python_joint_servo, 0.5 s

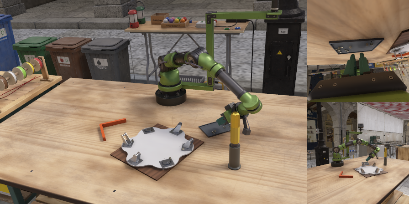R joints -47 65 16 56 -67 140 131, 244 332 50, -41 -62 -67, 83 -56 1, 14. Camera 1436 589 783, -80 -39 -45, -39 92 -10
arm.servo_j([-0.822, 1.138, 0.282, 0.971, -1.169, 2.448, 2.290])
arm.gripper.move(0.014)

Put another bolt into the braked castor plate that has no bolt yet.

arm.servo_j([-0.843, 1.242, 0.247, 0.861, -1.184, 2.602, 2.239])
